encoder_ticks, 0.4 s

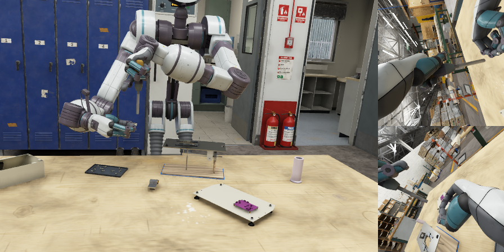R joints 36 25 5 81 96 -72 19, 735 -257 212, -14 98 -13, 98 12 -14, 0, tips 24 49 133, 28 65 135, 9 55 82. L joints 81 2 -69 95 -6 -83 -4, 793 -210 397, 77 48 -41, -55 83 -8, 0, tips 84 -118 98, 31 -45 93, 8 -44 71. Torso joints 518. Base. Camera 1966 -312 532, -95 20 -24, 19 98 6
2463,2332,2101,2972,3146,1225,2267,0,24,49,133,28,65,135,9,55,82,2966,2076,1265,3127,1976,1108,1998,0,84,-118,98,31,-45,93,8,-44,71,518,0,0,2048

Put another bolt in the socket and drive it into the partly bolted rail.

2479,2311,2108,2944,3183,1212,2274,0,25,51,131,28,63,133,9,55,83,2966,2074,1267,3126,1979,1108,1998,0,83,-118,98,31,-46,86,7,-49,68,518,0,0,2048
